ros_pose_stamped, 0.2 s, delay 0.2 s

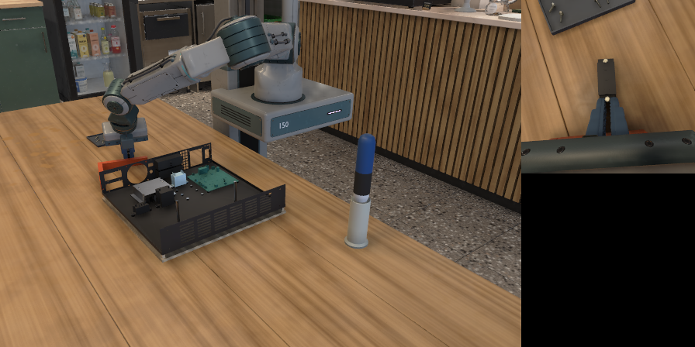R -55 -444 778, -45 16 -88, 30 95 3, 6. Base. Camera 1146 -868 1304, -72 54 -43, 59 81 0
pose: {position: {x: -0.0550, y: -0.4444, z: 0.7776}, orientation: {x: -0.143, y: -0.959, z: -0.049, w: 0.240}}
gripper: {position: 0.0061}
base: {forward: 0.0000, left: 0.0000, turn_left: 0.000}

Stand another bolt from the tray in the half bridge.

pose: {position: {x: -0.0550, y: -0.4444, z: 0.7764}, orientation: {x: -0.143, y: -0.959, z: -0.050, w: 0.239}}
gripper: {position: 0.0211}
